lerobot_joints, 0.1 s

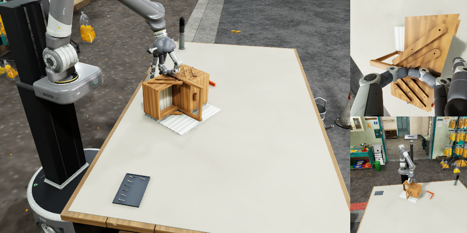R joints -2 11 39 118 -49 53 -117, 509 241 210, 36 -9 -93, -90 24 -37, 0, tips 0 -13 158, 30 113 166, 0 8 160, -30 112 166. Torso joints 666. Base. Camera 1168 -934 855, -40 73 -55, 88 48 0
{"j1.pos": -1.7, "j2.pos": 11.0, "j3.pos": 38.8, "j4.pos": 117.6, "j5.pos": -49.0, "j6.pos": 53.0, "j7.pos": -117.1, "grip.pos": 0, "thumb_x.pos": 0.0, "thumb_y.pos": -12.9, "thumb_z.pos": 158.0, "index_x.pos": 30.3, "index_y.pos": 113.0, "index_z.pos": 166.4, "middle_x.pos": 0.0, "middle_y.pos": 8.1, "middle_z.pos": 159.8, "ring_x.pos": -30.3, "ring_y.pos": 112.5, "ring_z.pos": 166.4, "t1.pos": 666.2, "forward.pos": 0.0, "left.pos": 0.0, "turn_left.pos": 0.0}

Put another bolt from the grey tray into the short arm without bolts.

{"j1.pos": -1.6, "j2.pos": 11.0, "j3.pos": 38.9, "j4.pos": 117.6, "j5.pos": -48.9, "j6.pos": 53.1, "j7.pos": -117.2, "grip.pos": 0, "thumb_x.pos": 0.0, "thumb_y.pos": -11.4, "thumb_z.pos": 156.2, "index_x.pos": 30.3, "index_y.pos": 112.2, "index_z.pos": 166.2, "middle_x.pos": 0.0, "middle_y.pos": 6.0, "middle_z.pos": 158.7, "ring_x.pos": -30.3, "ring_y.pos": 112.5, "ring_z.pos": 166.3, "t1.pos": 662.9, "forward.pos": 0.0, "left.pos": 0.0, "turn_left.pos": 0.0}
